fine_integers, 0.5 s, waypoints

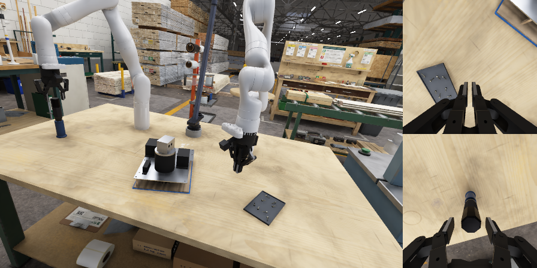R 376 -612 213, 0 0 -100, 94 -34 0, 58. L 464 318 126, 0 0 -100, -68 -74 0, 7. Camera 1110 328 501, -89 -22 -39, -28 95 10
37647,-61171,21318,-25689,-18034,32,5819,46400,31762,12593,29269,-11374,-72,737

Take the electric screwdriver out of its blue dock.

37678,-61106,21142,-25684,-18034,44,5819,46048,43949,6122,27579,-15114,6,868
